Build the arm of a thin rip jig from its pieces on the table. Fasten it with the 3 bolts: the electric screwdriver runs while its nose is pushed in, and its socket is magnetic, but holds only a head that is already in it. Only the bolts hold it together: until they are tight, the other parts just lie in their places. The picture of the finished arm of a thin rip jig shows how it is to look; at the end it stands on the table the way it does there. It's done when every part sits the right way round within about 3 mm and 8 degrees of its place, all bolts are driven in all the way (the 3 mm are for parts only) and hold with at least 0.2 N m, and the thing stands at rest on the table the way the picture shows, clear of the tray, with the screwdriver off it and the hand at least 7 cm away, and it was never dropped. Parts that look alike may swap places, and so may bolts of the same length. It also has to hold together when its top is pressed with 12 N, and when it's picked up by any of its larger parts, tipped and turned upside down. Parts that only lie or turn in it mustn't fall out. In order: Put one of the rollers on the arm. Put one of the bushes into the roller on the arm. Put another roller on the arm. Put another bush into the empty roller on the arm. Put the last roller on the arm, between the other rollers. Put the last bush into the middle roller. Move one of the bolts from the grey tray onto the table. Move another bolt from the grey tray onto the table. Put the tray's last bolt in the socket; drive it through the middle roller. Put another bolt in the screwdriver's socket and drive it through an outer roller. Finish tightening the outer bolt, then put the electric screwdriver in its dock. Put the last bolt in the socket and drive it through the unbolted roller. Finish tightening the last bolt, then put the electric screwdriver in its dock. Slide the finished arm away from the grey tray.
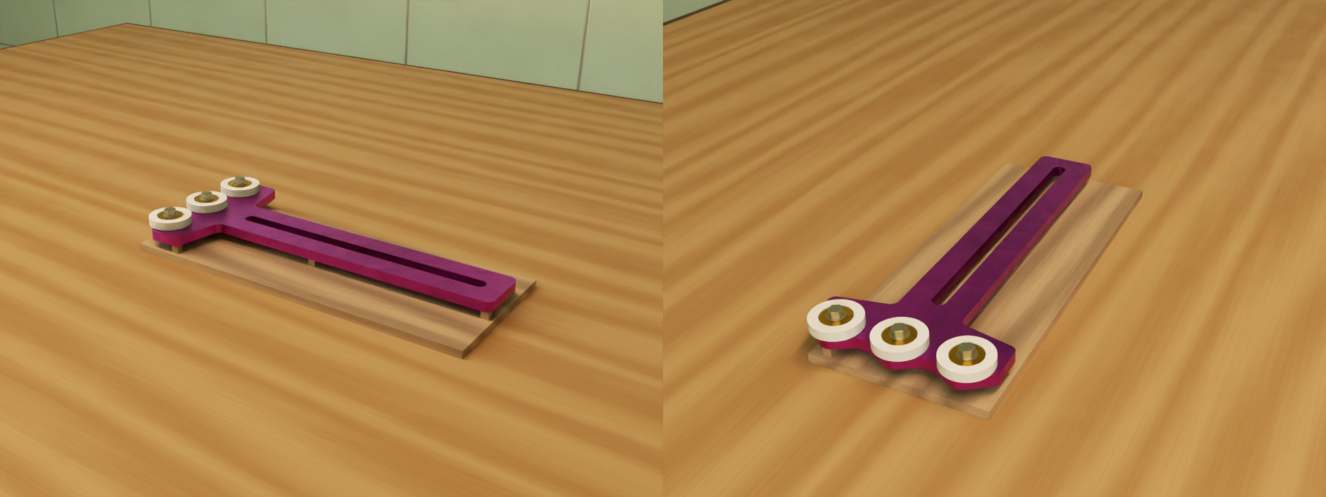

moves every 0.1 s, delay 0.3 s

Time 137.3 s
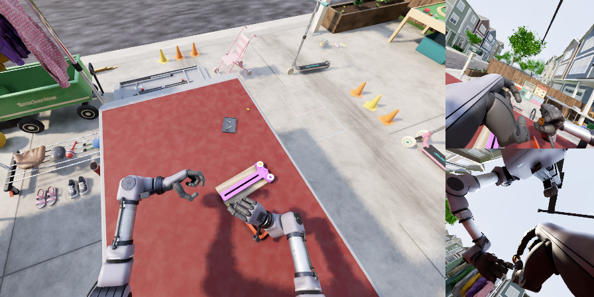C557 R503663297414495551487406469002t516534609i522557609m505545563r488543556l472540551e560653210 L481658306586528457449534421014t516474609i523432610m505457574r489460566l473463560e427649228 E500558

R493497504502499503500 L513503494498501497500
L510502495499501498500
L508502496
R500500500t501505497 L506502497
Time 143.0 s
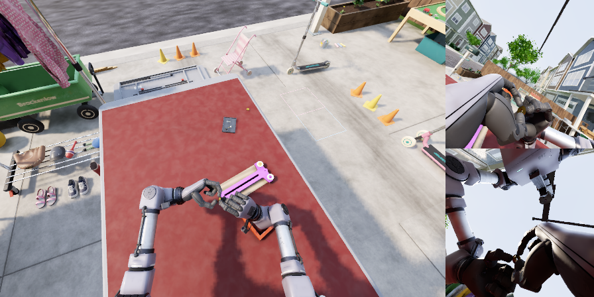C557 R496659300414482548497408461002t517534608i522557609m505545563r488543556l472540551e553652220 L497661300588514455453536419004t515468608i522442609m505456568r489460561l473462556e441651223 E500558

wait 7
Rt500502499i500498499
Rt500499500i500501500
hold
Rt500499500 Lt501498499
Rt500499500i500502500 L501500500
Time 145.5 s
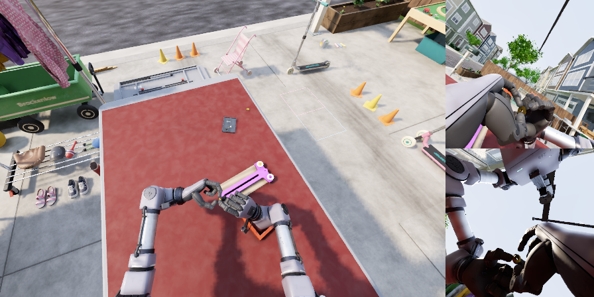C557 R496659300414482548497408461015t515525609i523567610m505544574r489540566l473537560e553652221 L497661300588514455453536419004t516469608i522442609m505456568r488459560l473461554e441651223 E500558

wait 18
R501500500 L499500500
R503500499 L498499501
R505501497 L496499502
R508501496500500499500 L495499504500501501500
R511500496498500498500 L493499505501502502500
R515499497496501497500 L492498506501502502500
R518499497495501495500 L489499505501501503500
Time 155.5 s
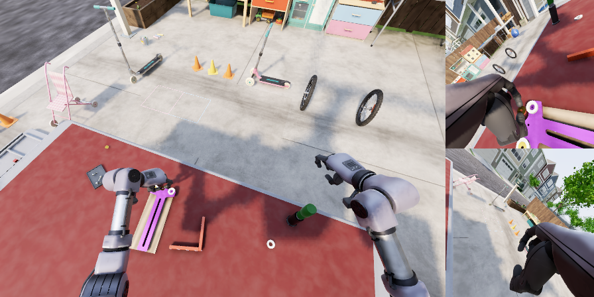C558 R591649320500596526467475591015t515525609i523567610m505544574r489540566l473537560e609636210 L435698324500600500414500449004t515468608i522442610m505456568r488459560l473461554e426647236 E500558

hold
hold
hold
hold
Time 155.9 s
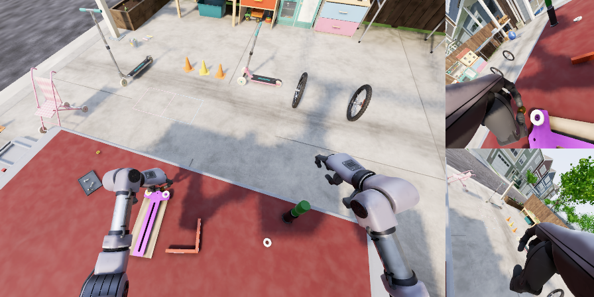C558 R591649319499597526466475591015t515525609i523567610m505544574r489540566l473537560e610636209 L435697322500600500415500448004t515468608i522442610m505456568r488459560l473461554e427646233 E500558

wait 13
Lt501498500
hold
hold
hold
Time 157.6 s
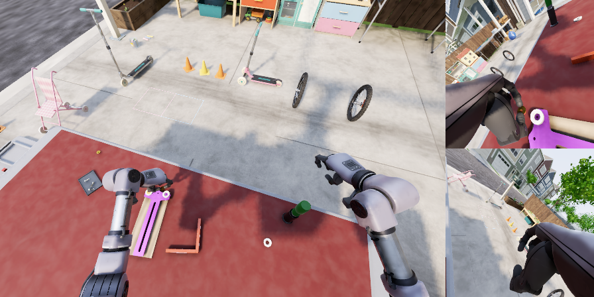C558 R591649319500597526466475591015t515525609i523567610m505544574r489540566l473537560e610636209 L435697322500600500415500448004t515468608i522442610m505456568r488459560l473461554e427646233 E500558

Lt500498499
hold
hold
L500501500499500499500
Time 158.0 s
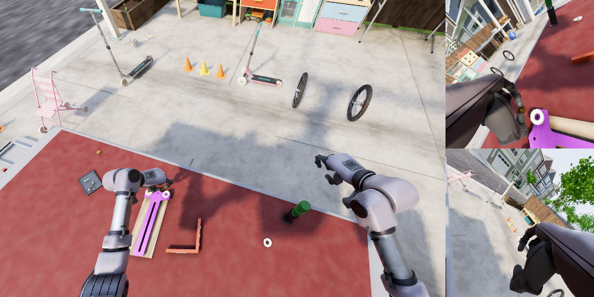C558 R591649319500597526466475591015t515525609i523567610m505544574r489540566l473537560e610636209 L435697322500600500415500448004t516468608i522442610m505456568r488459560l473461554e427646233 E500558

L500502499498500499500
L500503499496500498500
L501504499495500497500
L500505499494500496500
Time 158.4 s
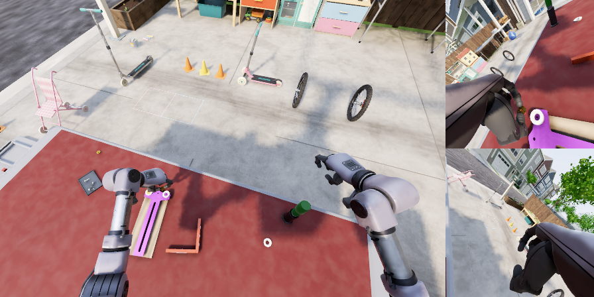C558 R591649319500597526466475591015t515525609i523567610m505544574r489540566l473537560e610636209 L435697322501600500415500448004t515468608i522442610m505456568r488459560l473461554e427646233 E500558

L500506499494500496500
L500506498494500496500
L500505498494500497500
L500505498494500497500
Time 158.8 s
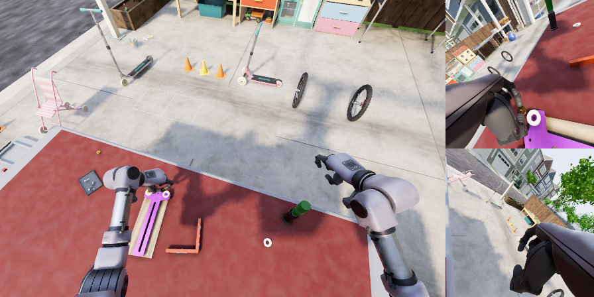C558 R591649319500597526466475591015t515525609i523567610m505544574r489540566l473537560e610636209 L435699321505600492415500448004t515468608i522442610m505456568r488459560l473461554e427645236 E500558

L500505499494500496500
L500505499494500496500
L500506498495500497500
L500507498496500498500
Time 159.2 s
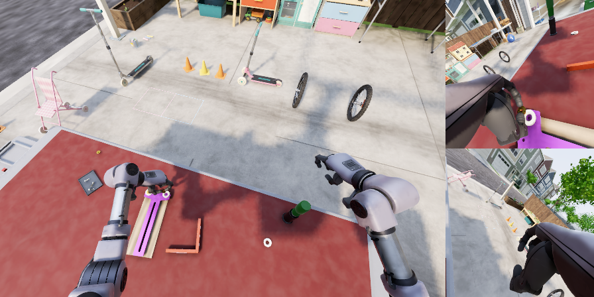C558 R591649319500597526466475591015t515525609i523567610m505544574r489540566l473537560e610636209 L436702320510598483415500448004t515468608i522442610m505456568r488459560l473461554e426643241 E500558

L500507499497500498500
L500507501
L500506501
L500504500
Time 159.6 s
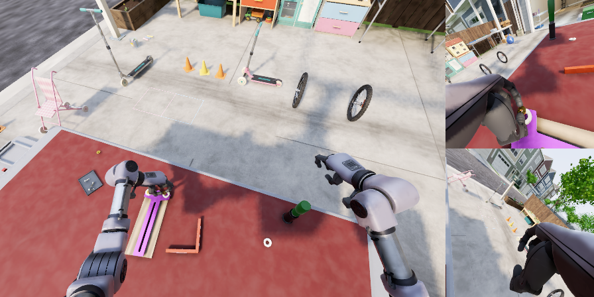C558 R591649319500597526466475591015t515525609i523567610m505544574r489540566l473537560e610636209 L436704319515596475415500448004t515468608i522442610m505456568r488459560l473461554e426640245 E500558

hold
hold
hold
hold
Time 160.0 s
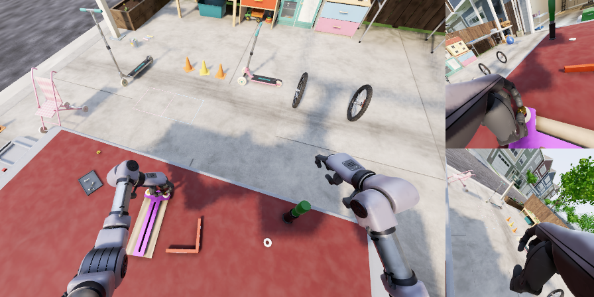C558 R591649319500597526466475591015t515525609i523567610m505544574r489540566l473537560e610636209 L436707319516595474415500448004t515468608i522442610m505456568r488459560l473461554e426639247 E500558

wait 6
Lt501498499
hold
hold
hold
hold
hold
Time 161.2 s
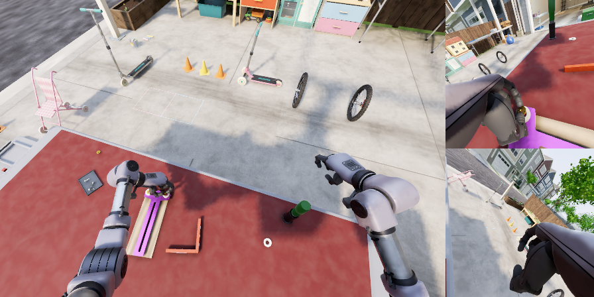C558 R591649319500597526466475591015t515525609i523567610m505544574r489540566l473537560e610636209 L436707319516595474415500448004t516468608i522442610m505456568r488459560l473461554e426639247 E500558

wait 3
L500501500t500499499i500501499
L501502500t500501500i500499500
L501503500t500501500i500499500
L500504500t500500501i500500501
L500504501i500501500
L500503502t500499500
